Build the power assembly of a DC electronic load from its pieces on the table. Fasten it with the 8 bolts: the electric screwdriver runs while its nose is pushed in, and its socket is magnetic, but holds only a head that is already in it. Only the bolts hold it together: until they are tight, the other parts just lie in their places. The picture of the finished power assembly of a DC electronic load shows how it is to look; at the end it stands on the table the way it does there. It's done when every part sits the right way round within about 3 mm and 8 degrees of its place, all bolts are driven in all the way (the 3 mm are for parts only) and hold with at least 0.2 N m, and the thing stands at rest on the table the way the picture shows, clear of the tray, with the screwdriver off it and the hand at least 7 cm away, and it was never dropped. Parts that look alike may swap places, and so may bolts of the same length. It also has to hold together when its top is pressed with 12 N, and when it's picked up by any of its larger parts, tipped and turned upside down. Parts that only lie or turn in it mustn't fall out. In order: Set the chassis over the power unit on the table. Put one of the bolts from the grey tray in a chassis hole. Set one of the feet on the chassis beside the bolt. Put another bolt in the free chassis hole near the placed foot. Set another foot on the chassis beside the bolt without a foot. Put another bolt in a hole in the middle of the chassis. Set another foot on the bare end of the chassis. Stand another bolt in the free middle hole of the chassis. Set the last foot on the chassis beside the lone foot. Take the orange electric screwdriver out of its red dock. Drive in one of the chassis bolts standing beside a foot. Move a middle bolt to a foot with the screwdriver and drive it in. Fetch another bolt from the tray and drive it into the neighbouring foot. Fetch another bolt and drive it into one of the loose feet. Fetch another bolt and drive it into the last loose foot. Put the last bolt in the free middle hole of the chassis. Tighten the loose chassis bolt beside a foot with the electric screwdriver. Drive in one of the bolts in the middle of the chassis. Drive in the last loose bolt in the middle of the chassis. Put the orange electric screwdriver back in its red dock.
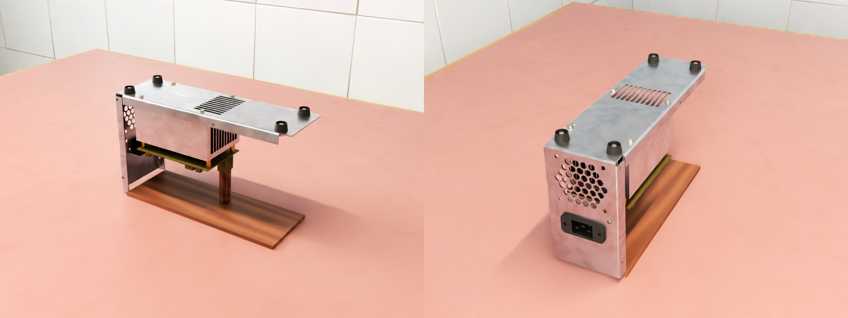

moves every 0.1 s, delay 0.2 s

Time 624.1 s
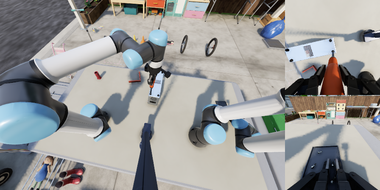C560 R697705332509547588599500490012 L518627348501600500458501409042

hold
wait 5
R500501500
hold
hold
hold
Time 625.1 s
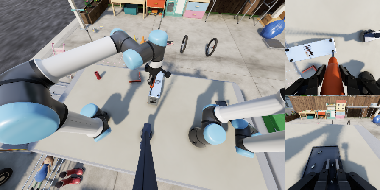C560 R697705332509547588599500490012 L518627348501600500458501409042

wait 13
R500501500500500500494
R500501500500500500494
R500501500499500500494
R500499499
hold
R500501500
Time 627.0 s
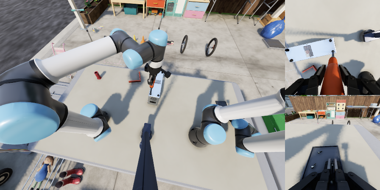C560 R697705332509547588599500490006 L518627348501600500458501409042

hold
hold
hold
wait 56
R500499501 L499499501
R500493501 L495499504
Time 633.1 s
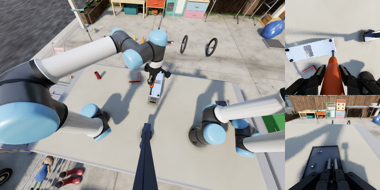C560 R697705332509547588599500490006 L518627348501600500458501409042

R500485501 L489499509
R499477504 L482499514
R496471509499499500500 L478499518
R490466518497498498500 L476499520
R485464526496498498500 L478499519
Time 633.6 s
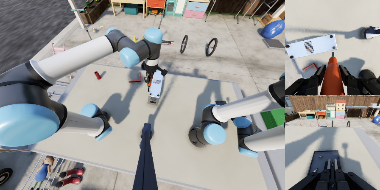C560 R696697334509547588599500490006 L512627353501600500458501409042

R482460529496498498500 L483500515
R482457529496498497500 L489500510
R482457529496498497500 L495499505
R481459530496498497500
R477462531495497497500
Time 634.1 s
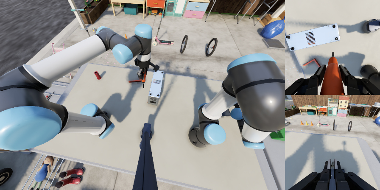C560 R688676347509554584600495493006 L503627361501600500458500409042

R474463530494497497500
R470466530493497496500
R467470528493496495500
R461474528492495495500
R457479526490494495500
